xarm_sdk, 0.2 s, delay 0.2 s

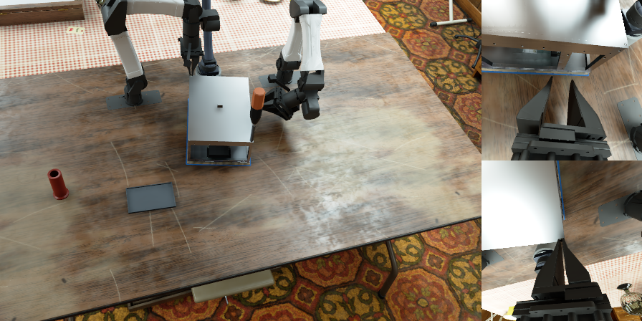R 103 -94 897, -1 0 -100, -18 -98 0, 5. L 241 128 833, -28 -68 -68, -92 38 0, 32. Camera 1401 -410 2071, -58 25 -78, 29 95 9
right.set_servo_cartesian([103.0, -93.6, 896.9, 179.8, 0.3, -10.1])
right.set_gripper_position(53)
left.set_servo_cartesian([241.0, 128.2, 832.6, -179.8, -47.4, -112.5])
left.set_gripper_position(367)

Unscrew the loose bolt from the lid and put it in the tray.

right.set_servo_cartesian([103.0, -94.1, 898.1, 180.0, 0.5, -4.9])
right.set_gripper_position(223)
left.set_servo_cartesian([240.9, 128.3, 832.6, -179.9, -47.4, -112.5])
